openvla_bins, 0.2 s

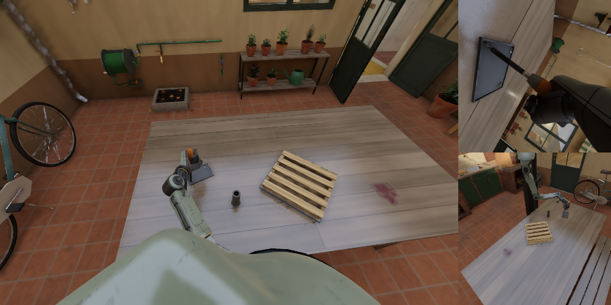R -133 23 899, 74 -29 61, -66 -47 58, 0, tips 44 76 123, 27 49 77, 7 48 77, -13 45 70. Base. Head 50 50. Camera 845, 0 -64 -77

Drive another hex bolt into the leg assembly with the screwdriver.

129 122 146 107 107 123 0 128 128 128 128 128 128 128 128 128 128 128 128 128 128 128 128 128
